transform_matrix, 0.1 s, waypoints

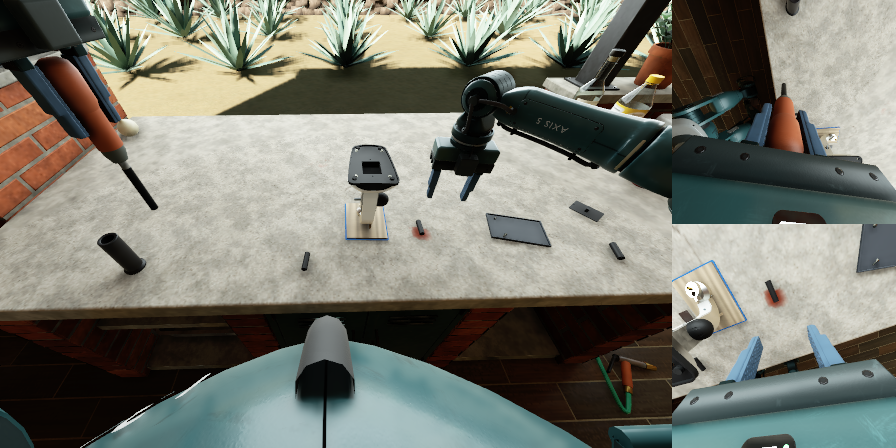R 540 -264 171, 0 0 -100, -18 -98 0, 62. L 426 289 398, 0 0 -100, 94 -35 0, 34. Base. Camera 109 -2 537, 68 -2 -73, -3 -100 0
right matrix: 0.984 -0.178 -0.001 0.540 -0.178 -0.984 -0.005 -0.264 0.000 0.005 -1.000 0.171; gripper: 0.062
left matrix: 0.349 0.937 0.002 0.426 0.937 -0.349 0.001 0.289 0.001 0.001 -1.000 0.398; gripper: 0.034
base: 0.000 0.000 0.000

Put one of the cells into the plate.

right matrix: 0.626 -0.780 0.001 0.562 -0.780 -0.626 -0.003 -0.259 0.003 0.002 -1.000 0.124
left matrix: 0.347 0.938 -0.007 0.425 0.938 -0.347 -0.002 0.289 -0.004 -0.006 -1.000 0.397; gripper: 0.000
